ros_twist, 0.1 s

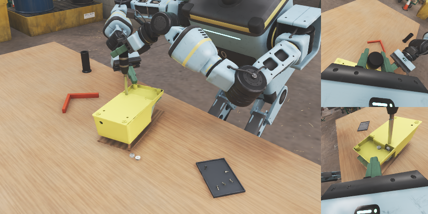R 454 -191 127, 29 83 -48, 95 -32 2, 0. L 544 -164 274, 35 -76 -55, -91 -43 1, 33. Base. Camera 1160 668 656, -61 -61 -51, -71 70 0

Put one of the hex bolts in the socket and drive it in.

right_twist: {linear: {x: 0.000, y: 0.000, z: 0.000}, angular: {x: 0.00, y: 0.00, z: 0.00}}
right_gripper: {position: 0.000}
left_twist: {linear: {x: 0.000, y: 0.000, z: 0.000}, angular: {x: 0.00, y: 0.00, z: 0.00}}
left_gripper: {position: 0.001}
cmd_vel: {linear: {x: 0.000, y: 0.000}, angular: {z: 0.00}}
